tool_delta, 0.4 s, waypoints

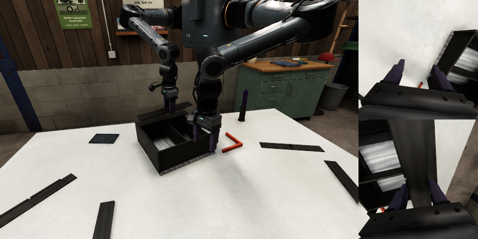R -60 377 857, -3 99 15, -49 -15 86, 53. L 88 376 534, -1 100 0, -64 0 77, 68. Base. Camera 581, -1 46 89, 100 2 0

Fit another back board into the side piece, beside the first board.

R501494541500500500489 L500500500500500500500 B500500500
